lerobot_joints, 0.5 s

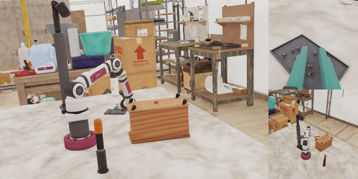R joints -34 68 93 83 73 0, 289 454 31, -21 90 -38, 97 22 0, 22. Camera -60 -1504 608, 23 95 -22, 96 -25 -8
{"j1.pos": -34.5, "j2.pos": 67.6, "j3.pos": 92.6, "j4.pos": 82.9, "j5.pos": 73.2, "j6.pos": 0.5, "grip.pos": 27}

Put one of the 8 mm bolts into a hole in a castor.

{"j1.pos": -34.9, "j2.pos": 68.7, "j3.pos": 91.8, "j4.pos": 83.9, "j5.pos": 72.8, "j6.pos": 0.1, "grip.pos": 31}
